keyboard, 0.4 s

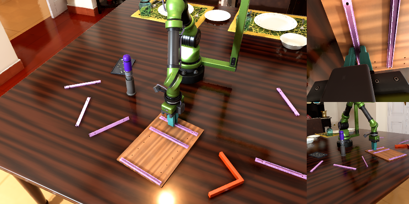R 46 799 745, 0 100 0, -58 0 -81, 13. Camera 819, -3 68 74, 100 4 0

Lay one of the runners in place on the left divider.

> z15
